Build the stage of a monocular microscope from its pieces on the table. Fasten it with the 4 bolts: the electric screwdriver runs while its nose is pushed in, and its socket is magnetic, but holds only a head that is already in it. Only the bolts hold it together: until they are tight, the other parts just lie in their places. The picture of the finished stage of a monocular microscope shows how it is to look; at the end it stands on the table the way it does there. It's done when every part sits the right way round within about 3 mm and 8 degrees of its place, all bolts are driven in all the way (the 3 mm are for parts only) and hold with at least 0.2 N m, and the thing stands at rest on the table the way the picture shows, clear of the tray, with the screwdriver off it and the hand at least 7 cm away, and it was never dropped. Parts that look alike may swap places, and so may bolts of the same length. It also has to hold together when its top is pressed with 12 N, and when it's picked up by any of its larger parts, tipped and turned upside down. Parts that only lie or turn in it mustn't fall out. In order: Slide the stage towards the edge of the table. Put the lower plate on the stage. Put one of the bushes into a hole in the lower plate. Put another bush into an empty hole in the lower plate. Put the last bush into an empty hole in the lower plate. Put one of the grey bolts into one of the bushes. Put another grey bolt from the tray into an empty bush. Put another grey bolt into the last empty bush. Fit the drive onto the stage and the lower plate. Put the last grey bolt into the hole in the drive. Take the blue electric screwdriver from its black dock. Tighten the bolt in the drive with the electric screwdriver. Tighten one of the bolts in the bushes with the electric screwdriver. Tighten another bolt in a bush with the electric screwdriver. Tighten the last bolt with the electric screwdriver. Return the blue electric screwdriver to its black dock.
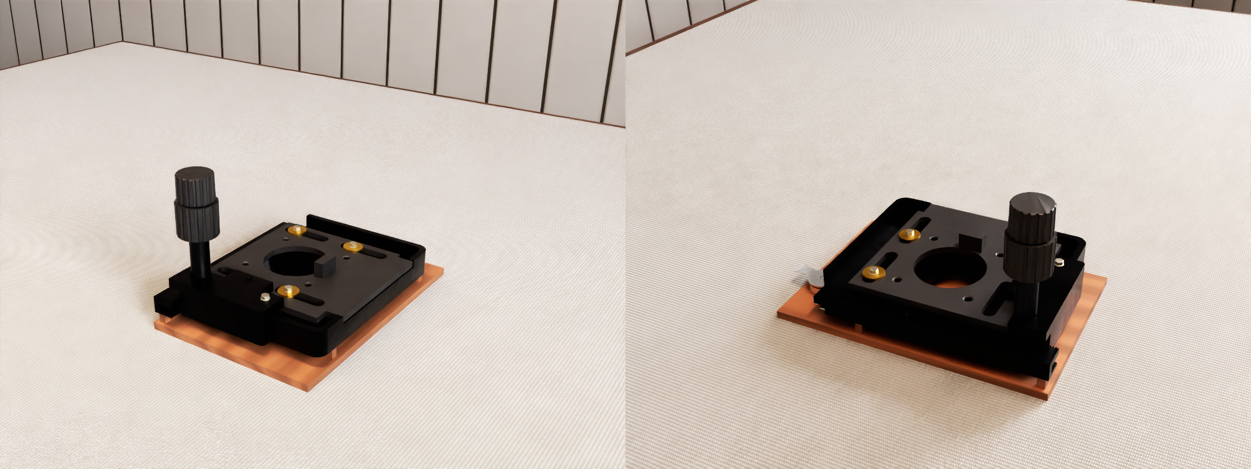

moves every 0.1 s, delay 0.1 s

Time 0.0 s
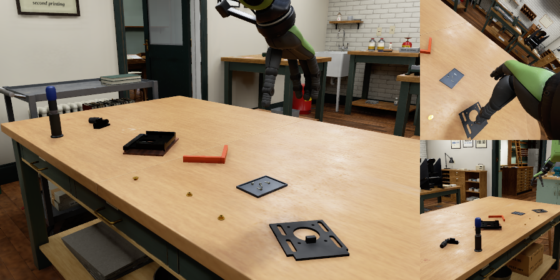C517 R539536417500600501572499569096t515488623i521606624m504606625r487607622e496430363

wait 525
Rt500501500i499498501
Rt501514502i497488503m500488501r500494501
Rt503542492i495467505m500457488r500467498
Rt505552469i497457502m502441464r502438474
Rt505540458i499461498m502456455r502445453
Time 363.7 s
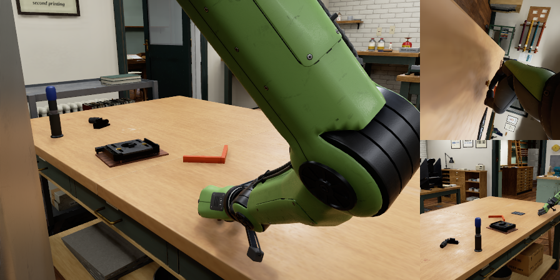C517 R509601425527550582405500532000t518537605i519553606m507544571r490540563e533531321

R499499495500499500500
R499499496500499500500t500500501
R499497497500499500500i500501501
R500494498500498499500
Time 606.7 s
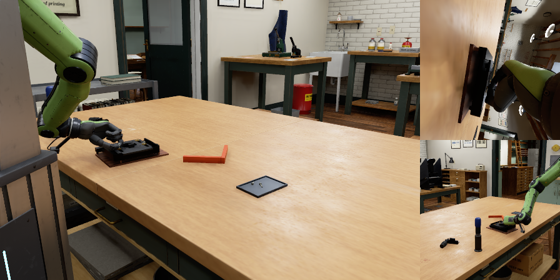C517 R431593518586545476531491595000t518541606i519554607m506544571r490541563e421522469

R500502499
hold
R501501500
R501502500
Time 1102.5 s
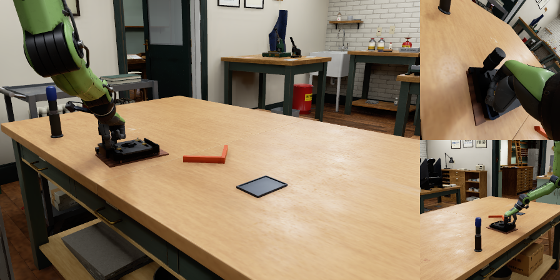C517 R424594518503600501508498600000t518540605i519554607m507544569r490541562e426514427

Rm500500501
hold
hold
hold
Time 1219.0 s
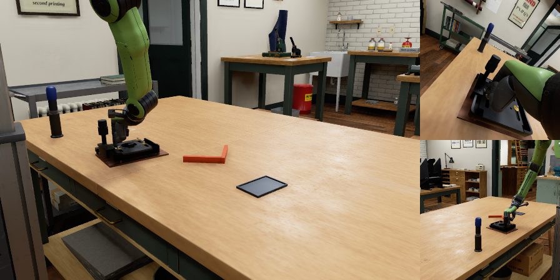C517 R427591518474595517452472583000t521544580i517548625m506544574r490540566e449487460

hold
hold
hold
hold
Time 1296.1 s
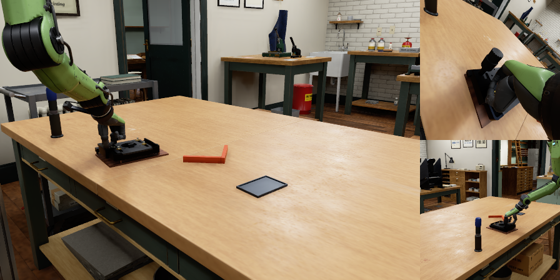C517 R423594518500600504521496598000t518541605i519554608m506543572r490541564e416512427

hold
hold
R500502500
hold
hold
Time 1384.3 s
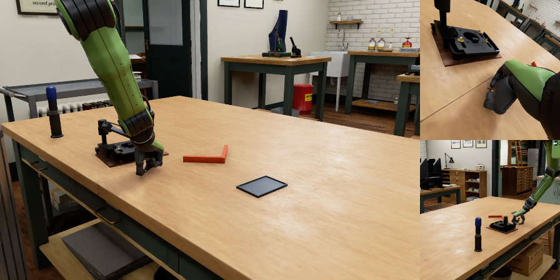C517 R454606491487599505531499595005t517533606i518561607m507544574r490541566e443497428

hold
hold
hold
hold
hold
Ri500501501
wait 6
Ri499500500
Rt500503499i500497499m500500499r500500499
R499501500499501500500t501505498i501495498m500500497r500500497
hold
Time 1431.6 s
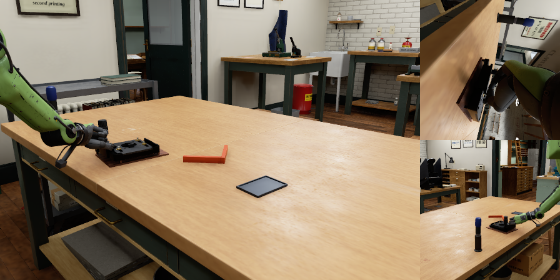C517 R424591516574546549447496585000t518541606i519553608m506543570r490541563e383510432

hold
hold
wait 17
Rt499501500
hold
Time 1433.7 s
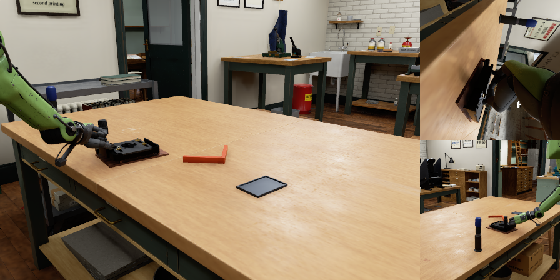C517 R424591516574546549447496585000t518541607i519553608m506543570r490541563e383510432

hold
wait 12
Rt500501500
hold
hold
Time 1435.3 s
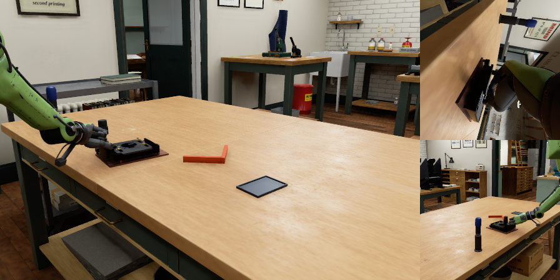C517 R424591516574546549447496585000t517541607i519553608m506543570r490541563e383510432

Rt501500499
hold
hold
hold
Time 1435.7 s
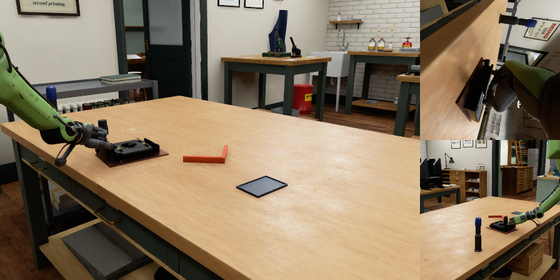C517 R424591516574546549447496585000t518540606i519553608m506543570r490541563e383510432

Rt500501500
hold
hold
hold
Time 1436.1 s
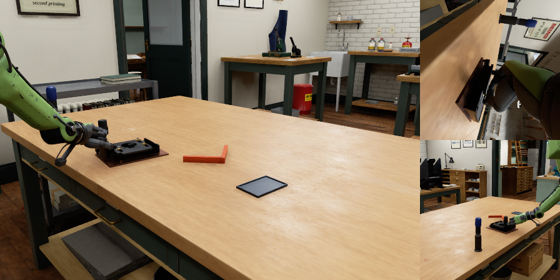C517 R424591516574546549447496585000t518540606i519553608m506543570r490541563e383510432

hold
hold
hold
hold
hold
hold
hold
hold
hold
hold
R500500499
hold
hold
hold
hold
hold
hold
hold
hold
hold
hold
hold
hold
hold
hold
hold
hold
hold
hold
hold
hold
hold
hold
hold
hold
hold
hold
hold
hold
hold
hold
hold
hold
R500500501
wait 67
R500501500
hold
R500501500500500500500
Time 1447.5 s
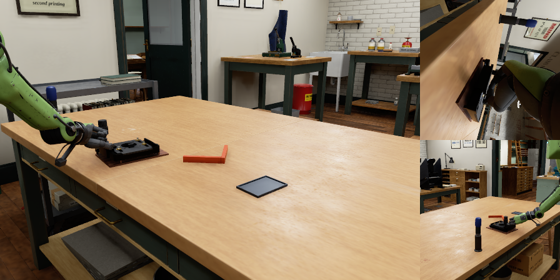C517 R424591516575546548447496585000t518540606i519553608m506543570r490541563e383510433

hold
hold
hold
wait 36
Ri500499500
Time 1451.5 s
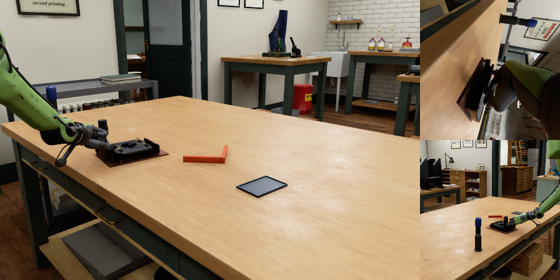C517 R424592516575546548447496585000t518540606i519553608m506543570r490541563e383510433

Rt499500500i500499500
Rt500498500i500502500
Rt500497500i500503500
Rt500498500
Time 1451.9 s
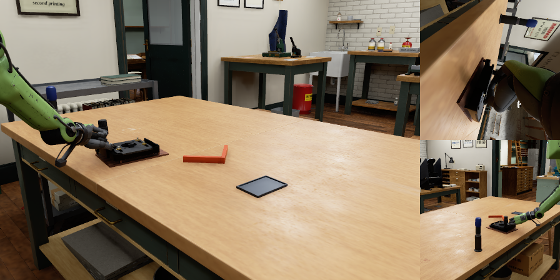C517 R424592516575546548447496585000t518539606i519555608m506543571r490541563e383510433

Rm500500502r500499502
hold
Rm500500502r500499503
Rm500500502
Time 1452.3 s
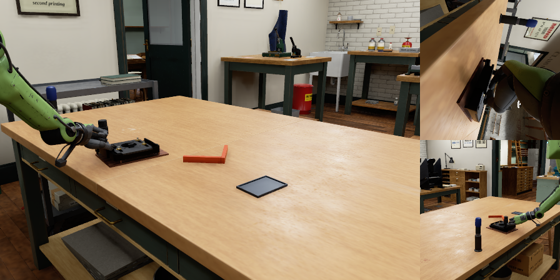C517 R424592516575546548447496585000t518538606i519556608m506543572r490540565e383510433

Rr500500501
hold
hold
hold
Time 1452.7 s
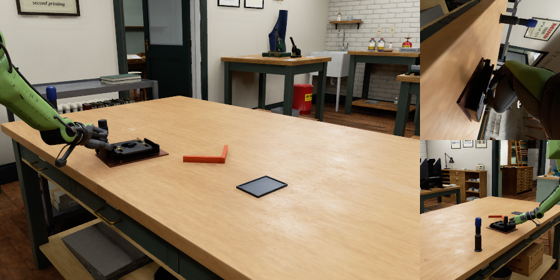C517 R424592516575546548447496585000t518538607i519556608m506543574r490540566e383510433

hold
hold
hold
hold
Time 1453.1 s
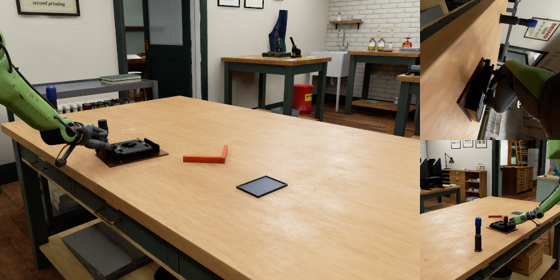C517 R424592516575546548447496585000t518538607i519556608m506543574r490540566e383510433

hold
hold
hold
hold
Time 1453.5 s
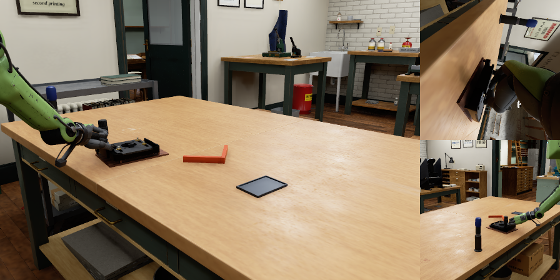C517 R424592516575546548447496585000t518538607i519556608m506543574r490540566e383510433

hold
hold
hold
hold
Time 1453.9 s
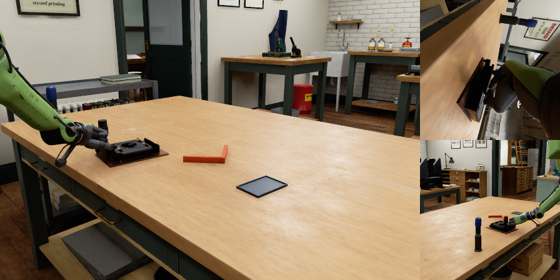C517 R424592516575546548447496585000t518538607i519556608m506543574r490540566e383510433

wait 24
R500499500t500497500i500502500
Ri499503500
R499499500
hold
Rt500498500i500502500
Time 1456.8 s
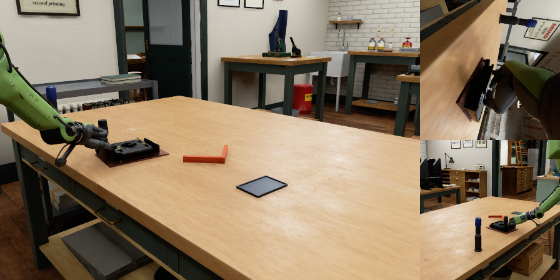C517 R424591516574546549447496585001t518535607i518559608m506543574r490540566e383510432

R500500500t500496500i500504499
hold
hold
hold
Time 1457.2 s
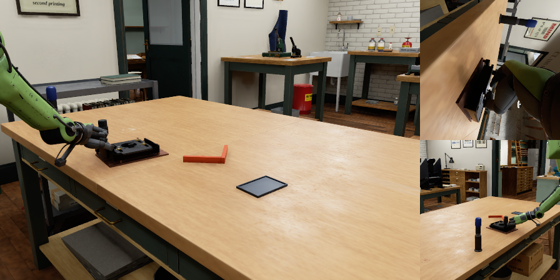C517 R424591516574546548447496585007t517531607i518563607m506543574r490540566e383510432

hold
R499499500
R498498499
R498498498
R497496498500499500500
R496492498
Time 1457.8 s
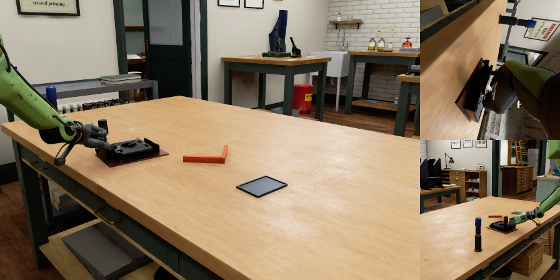C517 R424591516574546549447496585007t518531607i518563607m506543574r490540566e383510431

R497489498
R498488499500499500500
R499492500
hold
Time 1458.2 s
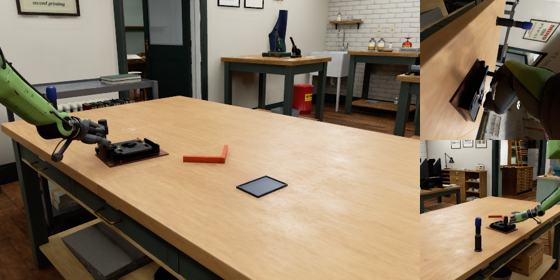C517 R422586515574546550446496584007t518531607i518563607m506543574r490540566e382508427

R500499500
hold
hold
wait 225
R499498499
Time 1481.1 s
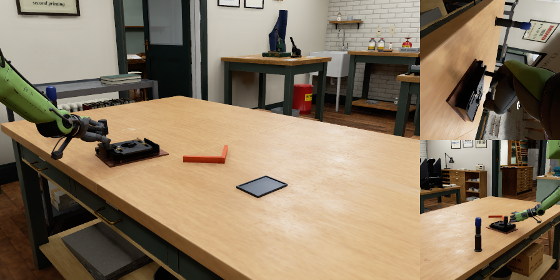C517 R422586515574546550446496584007t518531607i518563607m506543574r490540566e382508427

R497494498500499500500
R495488497
R494481496500498500500
R494477495500498500500
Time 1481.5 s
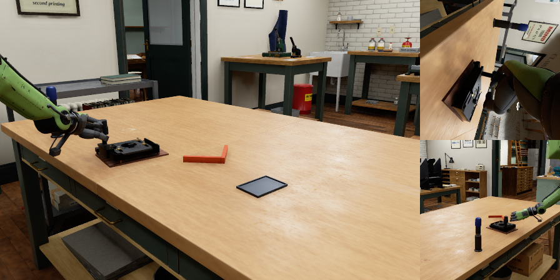C517 R421581514573546551444496583007t518531607i518563607m506543574r490540566e382505422

R496478497500498500500
R499479498500497499500
R501479499500497499500
R501480500500497500500
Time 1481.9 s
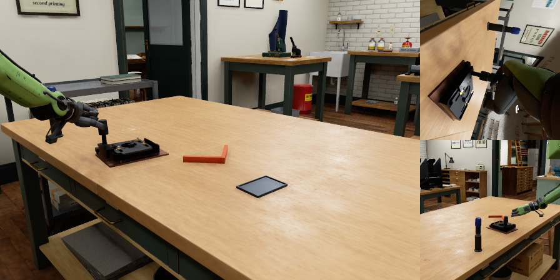C517 R420572513571546554441497581007t518531607i518563607m506543574r490540566e384501415

R500483500
R499488500500498500500
R499492500
R499496500
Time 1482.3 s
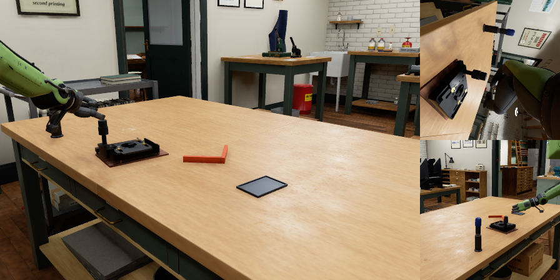C517 R420566513569546555439497579007t518531607i518563607m506543574r490540566e386498412

hold
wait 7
Rt500499501i499501503m500500501
Rt500491510i498511512m500499511r500499506
Rt501476517i498526517m499513534r499504530
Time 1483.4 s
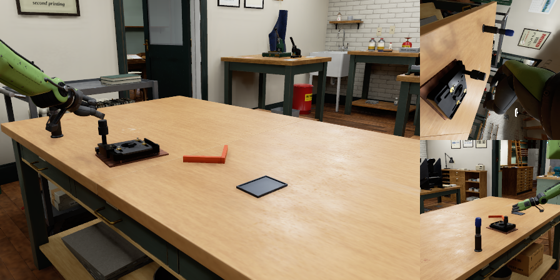C517 R419566513569546555439497579010t518529609i517566612m506542577r490540567e386498412

Rt499464515i502536513m498543548r498533552
Rt499467507i505530504m498555537r497562547
Ri504515499m499545517r499561525
Rt498491499i503505499m500524502r500532505
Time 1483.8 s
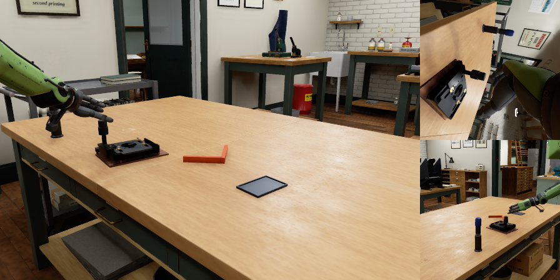C517 R419566513569546555439497579096t517490624i520604625m504597626r488599623e386498412

Rm500513500r500513498
Rr500506499
Rr500505499
hold
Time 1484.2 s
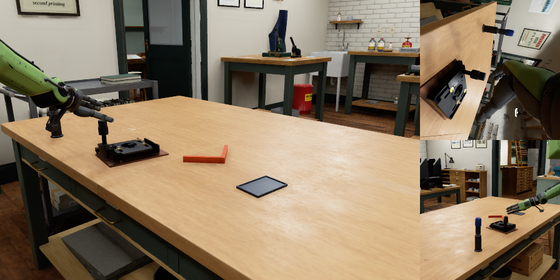C517 R419566513569546555439497579096t515488623i521606624m504606626r488607622e386498412

hold
hold
hold
hold
hold
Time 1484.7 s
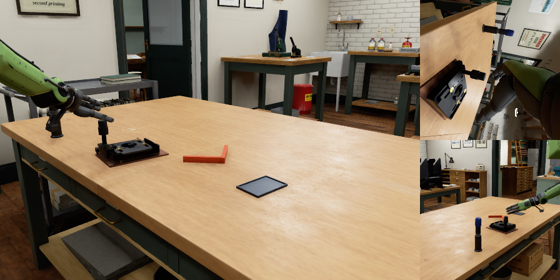C517 R419566513569546555439497579096t515488623i521606624m504606626r488607622e386498412

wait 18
R500499500
R500497500
R500494500500499500500
R500493500
R500495500500499500500
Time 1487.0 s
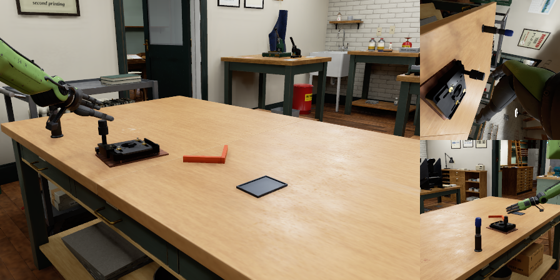C517 R419564513569546556438497578096t515488623i521606624m504606626r488607622e387497411

R500497500
hold
hold
hold
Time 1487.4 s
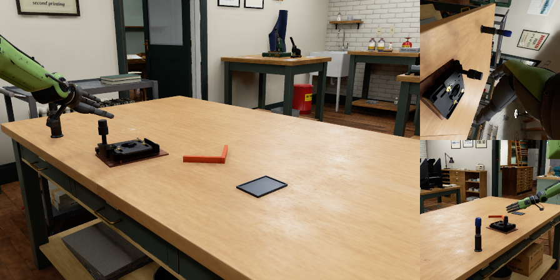C517 R419563513568546557438497578096t515488623i521606624m504606626r488607622e388496410

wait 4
B500500501
R499499501 B500500507
R498498503 B500500518
R497496506501500499500 B500500531
R497494508501500498500 B500500543
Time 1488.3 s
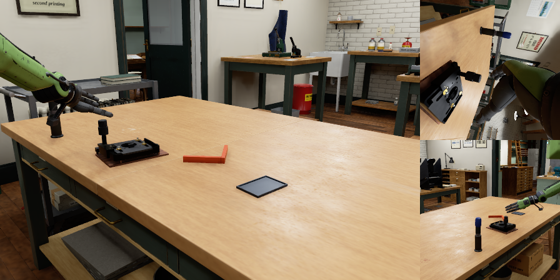C517 R416562518566545560434497575096t515488623i521606624m504606626r488607622e389497413

R496494509501500498500 B500500553
R496494508501500498500 B500500562
R496495507 B500500569
R496496506500501499500 B500500575
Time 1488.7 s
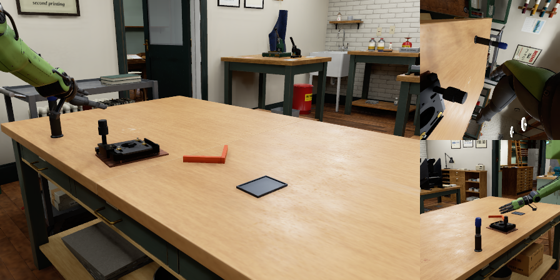C517 R403560535556543571422498563096t515488623i521606624m504606626r488607622e394498425

R496498504500501499500 B500500578
R497498503501500499500 B500500580
R498499502 B500500579
B500500576
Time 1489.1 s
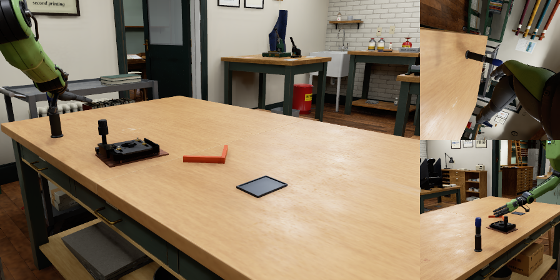C517 R382559552539541582410498544096t515488623i521606624m504606626r488607622e398499441

R501500499 B500500571
R502501498 B500500566
R504502497499500501500 B500500557
R505502497 B500500547
